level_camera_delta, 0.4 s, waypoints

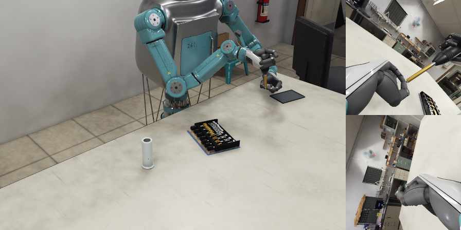R 428 508 1423, 96 -26 -13, -1 43 -90, 0, tips 36 63 103, 19 34 72, 6 34 71. L 409 696 1509, -69 14 -71, -72 -5 69, 0, tips 18 -41 106, 19 -53 107, 6 -45 63. Base. Camera 823, 0 48 88, 100 0 0

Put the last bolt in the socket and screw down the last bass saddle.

R500500500500500501500t499503499i503510484m500510485 L500501497501500500501t501495497i501507496m500501501 B500500500
